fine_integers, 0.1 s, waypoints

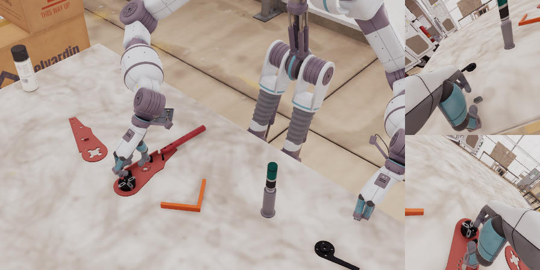R 721 -92 810, 0 1 -100, 100 -7 0, 26, tips 24 26 133, 25 91 135, 8 54 93. L 323 568 789, 2 -5 -100, -100 -9 -2, 24, tips 24 -28 133, 25 -89 135, 9 -55 92. Base. Camera 1337 900 1970, -52 -54 -66, -70 71 -3
72117,-9220,80970,-22901,-21445,-56,2638,2399,2574,13330,2469,9060,13531,827,5444,9277,32325,56847,78943,23008,-21032,825,2360,2429,-2771,13285,2490,-8884,13470,869,-5458,9205,0,0,0

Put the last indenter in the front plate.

72132,-9197,80907,-22887,-21499,-75,2605,2402,2550,13330,2459,9012,13584,801,5469,9305,32569,56571,78592,22868,-20605,1585,1795,2423,-3143,13228,2568,-8519,13416,868,-5354,8909,0,37,-1
